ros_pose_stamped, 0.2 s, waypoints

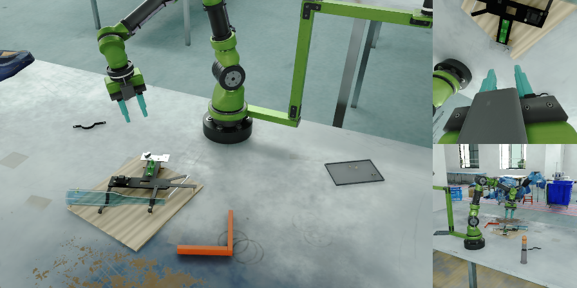R 287 -159 191, -11 11 -99, 69 -71 -15, 39. Camera 1054 430 787, -73 -33 -60, -41 91 0
pose: {position: {x: 0.2871, y: -0.1591, z: 0.1908}, orientation: {x: -0.925, y: -0.373, z: 0.029, w: 0.072}}
gripper: {position: 0.0385}

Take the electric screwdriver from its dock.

pose: {position: {x: 0.2469, y: -0.1924, z: 0.2045}, orientation: {x: -0.970, y: -0.234, z: 0.043, w: 0.039}}
gripper: {position: 0.0405}
